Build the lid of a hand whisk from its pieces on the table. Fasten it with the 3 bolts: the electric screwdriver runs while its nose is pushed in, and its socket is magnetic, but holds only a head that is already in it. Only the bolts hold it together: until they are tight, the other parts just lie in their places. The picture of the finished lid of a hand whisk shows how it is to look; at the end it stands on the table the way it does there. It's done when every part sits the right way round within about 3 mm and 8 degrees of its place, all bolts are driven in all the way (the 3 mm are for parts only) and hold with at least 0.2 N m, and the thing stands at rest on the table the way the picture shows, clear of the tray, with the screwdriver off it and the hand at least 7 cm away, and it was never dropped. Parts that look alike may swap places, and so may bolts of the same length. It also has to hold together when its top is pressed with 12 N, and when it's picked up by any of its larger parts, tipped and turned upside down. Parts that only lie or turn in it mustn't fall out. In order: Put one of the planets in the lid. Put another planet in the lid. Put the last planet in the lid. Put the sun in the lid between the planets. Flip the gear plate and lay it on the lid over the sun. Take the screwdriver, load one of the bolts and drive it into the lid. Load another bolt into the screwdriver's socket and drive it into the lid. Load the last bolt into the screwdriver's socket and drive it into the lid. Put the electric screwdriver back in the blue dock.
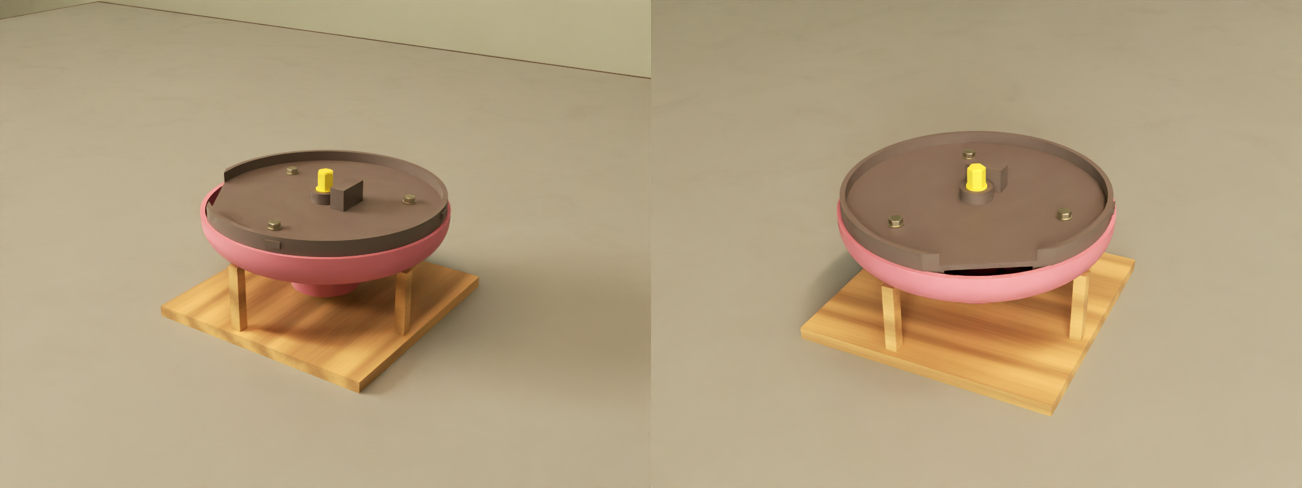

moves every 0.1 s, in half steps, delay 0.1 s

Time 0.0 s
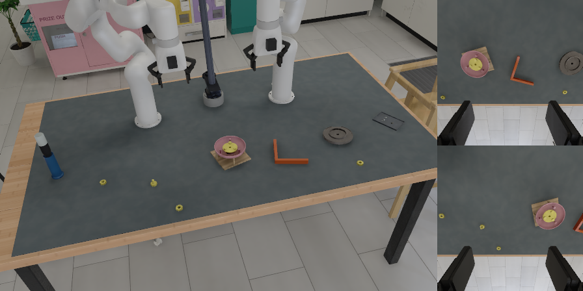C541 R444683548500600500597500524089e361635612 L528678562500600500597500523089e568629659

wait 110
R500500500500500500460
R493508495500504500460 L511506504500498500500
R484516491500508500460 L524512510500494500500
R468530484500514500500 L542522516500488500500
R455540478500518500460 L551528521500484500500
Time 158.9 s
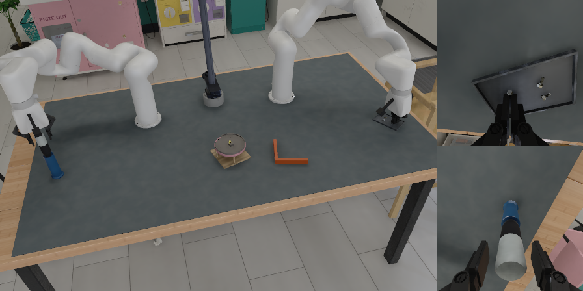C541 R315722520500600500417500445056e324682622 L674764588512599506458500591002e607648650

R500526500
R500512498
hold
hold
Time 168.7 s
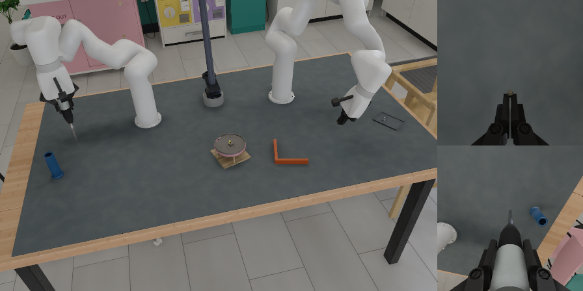C541 R353688525500600500416500445034e331664618 L603749569458590507481484597002e597640651

R609498514500498498500 L394492469495508525500
R606502512 L392492470495508525500
R604500511e507484482 L397492473495506525500
R607500514 L395492471495506527500
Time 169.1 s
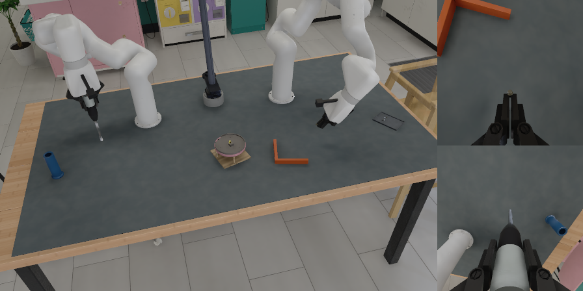C541 R375688527500600500417500444034e333661616 L581748562442581507489485598002e602644650

R605498515e512478477 L395492471495506525500e531526482
R607500514 L395492471495506525500
R600502511e519472470 L395490473493506526500
R604500513 L393492474493504526500
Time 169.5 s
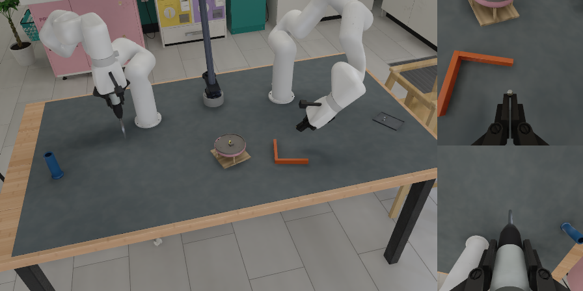C541 R397688531500600500417500444034e336655611 L559746556429570507497487599002e609650645

R605500515e526470466 L391492472493504526500
R605498515 L397490473493504526500
R607498514e538464464 L395488473491504526500
R601496515 L395490473490502524500
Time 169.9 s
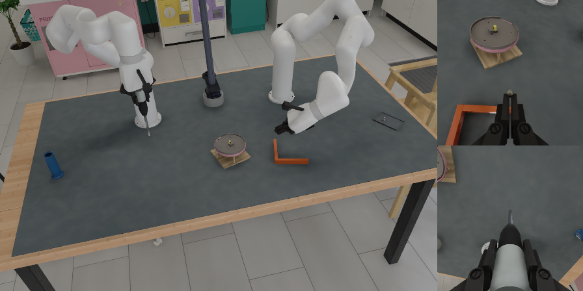C541 R420689534500600500417500444034e343648603 L536743550417556506503492600002e616660636

R601496515e545464469 L393492474493502526500e517552440
R605496515 L402496476492502524500
R609500514e561460470 L414496478492502522500
R607500514500498498500 L432498486495500515500
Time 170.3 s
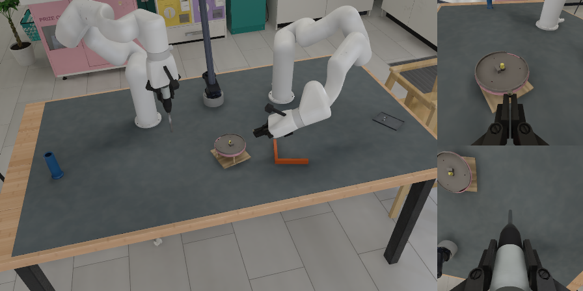C541 R442689538500600500417500444034e355639597 L515742545409541507507498600002e619672623

R604498513 L443496490496498511500
R607496514e578466483 L448498494
R605496515 L452500495
R604494511 L453502497
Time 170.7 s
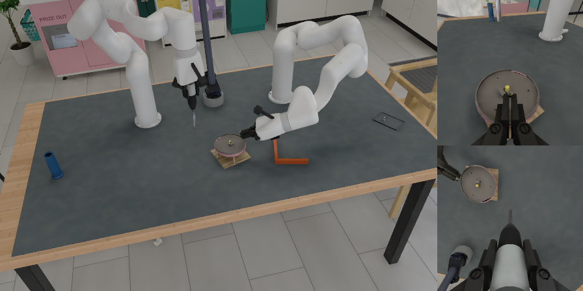C541 R464689541500600500417501444034e372632594 L504742544407536506506500600002e618677616

R603494509 L455502498
R592496503 L464502501
R580502501 L478502500
R567508499498500498500 L490502500500500500500
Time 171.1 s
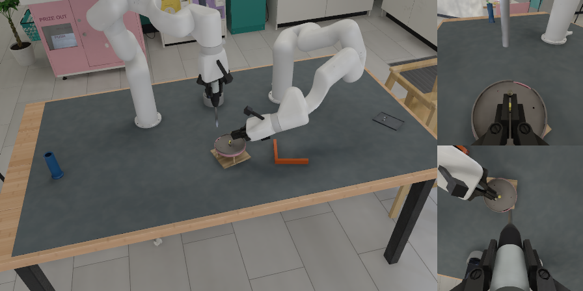C541 R484688543501600500417501444034e392628597 L496742544407536505506500600002e616678611

R551514502
R527518501
R508516500
R500508498
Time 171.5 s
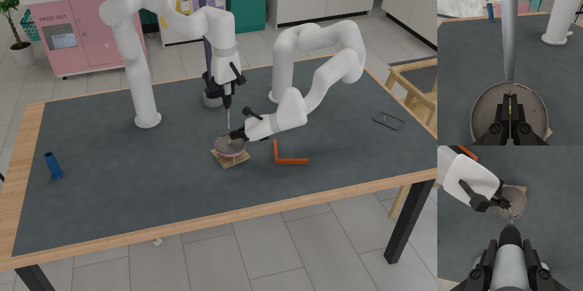C541 R491692544501600499417500444034e399628599 L496742544407536506506500600002e616678611

hold
hold
R498498500
hold
